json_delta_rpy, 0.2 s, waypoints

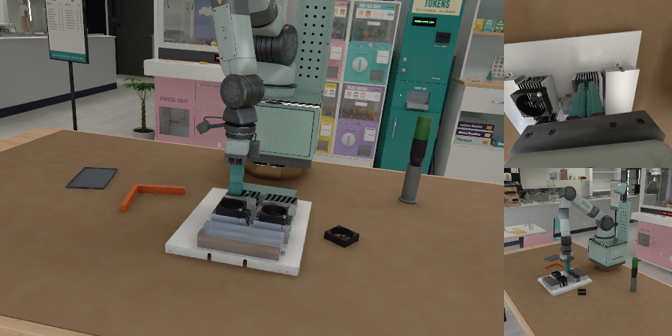R 351 -36 71, 0 -1 -100, -100 -9 1, 6. Camera 1210 152 428, -93 -17 -33, -20 98 7

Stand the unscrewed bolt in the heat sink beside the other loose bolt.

{"arm": {"position": {"x": 0.0, "y": 0.0, "z": -0.1}, "rotation": {"roll": 0.0, "pitch": 0.1, "yaw": 0.0}, "grip": 0.00}}
